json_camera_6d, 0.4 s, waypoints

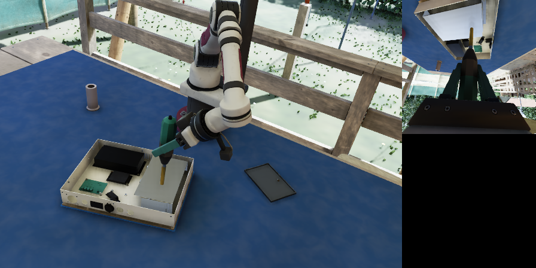R -95 33 893, -68 33 65, -47 49 -74, 34. Camera 768, 9 -81 -58
{"arm": {"position": [-0.095, 0.033, 0.893], "rotation": [0.562, 0.808, 0.178, -0.469, 0.489, -0.736], "gripper": 0.034}}

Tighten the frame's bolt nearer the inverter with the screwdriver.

{"arm": {"position": [-0.104, -0.036, 0.981], "rotation": [0.618, 0.742, 0.261, -0.308, 0.533, -0.788], "gripper": 0.000}}
